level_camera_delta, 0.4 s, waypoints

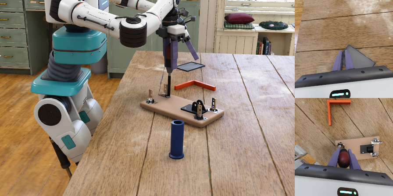R 98 457 1534, 5 100 3, 56 0 -83, 32. L 268 576 2086, 50 87 -1, -2 0 -100, 11. Base. Camera 619, 0 36 93, 100 -1 0

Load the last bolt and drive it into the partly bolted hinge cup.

R500471501500500500468 L500519499500489501500 B500500500
